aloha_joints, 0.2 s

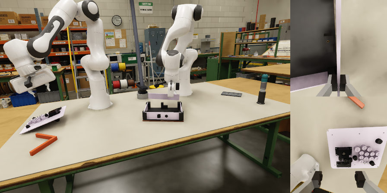R joints -58 -11 -2 149 11 57 -66, 266 -669 968, 2 30 -96, -2 -96 -30, 56. L joints -4 9 44 148 -1 38 -77, 354 86 868, -22 6 -97, -86 46 22, 3. Camera 1278 -384 1172, -91 29 -29, 32 95 -5
[-0.074, 0.161, 0.771, 2.580, -0.013, 0.656, -1.345, 0.04, -1.012, -0.196, -0.035, 2.606, 0.189, 0.994, -1.150, 0.70]

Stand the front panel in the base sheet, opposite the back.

[-0.074, 0.161, 0.771, 2.579, -0.012, 0.658, -1.346, 0.00, -1.039, -0.112, -0.073, 2.583, 0.137, 0.928, -1.224, 0.70]
